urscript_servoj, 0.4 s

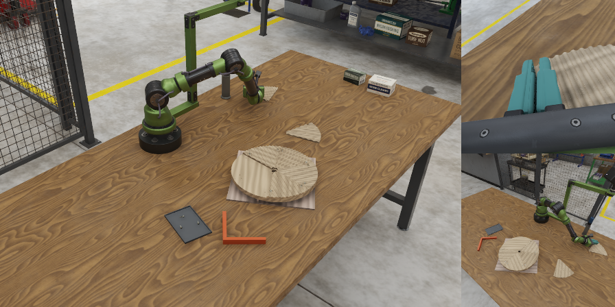R joints -52 65 28 92 82 49 9, 0 588 26, -63 73 -28, 76 66 0, 7. Camera 1272 -1065 1079, -53 63 -57, 76 65 2
servoj([-0.8992, 1.1275, 0.4960, 1.6089, 1.4346, 0.8628, 0.1543])
rq_move(237)

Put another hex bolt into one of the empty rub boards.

servoj([-0.8433, 1.0996, 0.4969, 1.6894, 1.4234, 0.8908, 0.1042])
rq_move(238)
